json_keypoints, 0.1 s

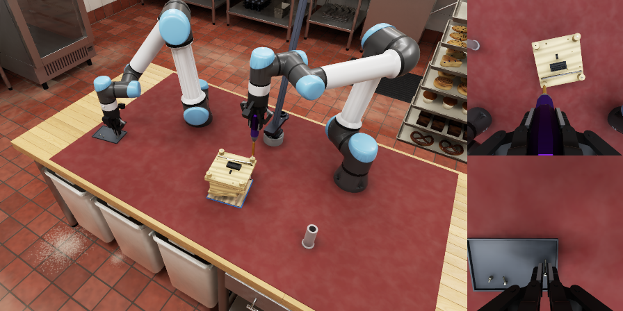R 399 -676 40, -1 1 -100, -20 98 1, 6. L 301 40 330, 0 -2 -100, 0 -100 2, 30. Camera 1221 484 1143, -62 -36 -70, -52 86 2
{"right": {"points": [400.6, -676.7, 159.8, 402.1, -688.7, 39.7, 396.8, -663.2, 39.9]}, "left": {"points": [301.8, 42.2, 449.7, 301.6, 14.8, 330.3, 301.4, 64.9, 329.3]}}

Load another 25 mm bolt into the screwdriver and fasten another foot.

{"right": {"points": [400.6, -676.7, 159.8, 402.3, -689.5, 39.7, 396.7, -662.6, 39.9]}, "left": {"points": [301.7, 42.3, 447.7, 301.5, 19.7, 328.2, 301.4, 60.0, 327.4]}}
